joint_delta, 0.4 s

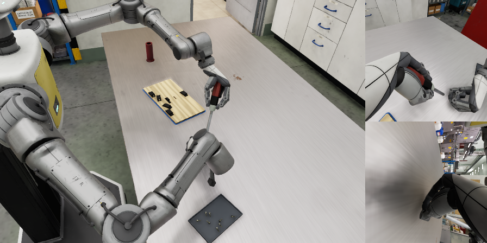R joints 38 60 -39 102 118 -60 -124, 614 -204 11, 53 52 -67, -70 71 0, 0, tips 19 45 122, 20 55 123, 7 48 69, -11 45 62. L joints 94 34 -87 88 96 -40 68, 682 -121 153, -40 -46 -80, -91 34 26, 19, tips 15 -30 133, 26 -65 135, 7 -66 134, -11 -46 60. Torso joints 602. Base. Camera 327 -848 794, 22 70 -67, 95 -30 0

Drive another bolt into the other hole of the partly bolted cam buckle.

R500500500500500500500501t500504499i501497498m500500500r500499501 L504507514490521482477485t491472490i497516494m499510495r500501501
